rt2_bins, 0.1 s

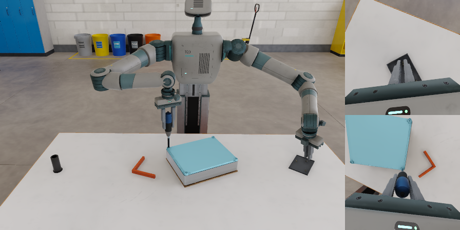R 459 -170 220, -1 -1 -100, 38 -93 0, 37. L 489 598 39, -17 27 -95, 85 52 -1, 10. Base. Camera 1648 -142 896, -89 0 -46, 0 100 -1

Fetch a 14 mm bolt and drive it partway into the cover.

0 128 128 128 128 128 128 254 128 128 128 128 128 128 235 128 128 128
